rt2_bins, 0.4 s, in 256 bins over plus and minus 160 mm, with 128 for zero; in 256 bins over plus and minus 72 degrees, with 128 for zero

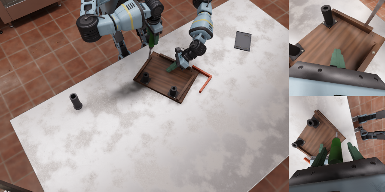R 417 -127 971, 0 0 -100, -99 14 0, 66. L 543 -93 792, -24 -68 -69, -81 53 -25, 0. Base. Camera 1117 -696 1961, -39 29 -88, 59 81 1

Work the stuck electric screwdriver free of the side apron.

0 128 128 128 128 128 66 101 128 128 128 128 128 128 254 128 128 128
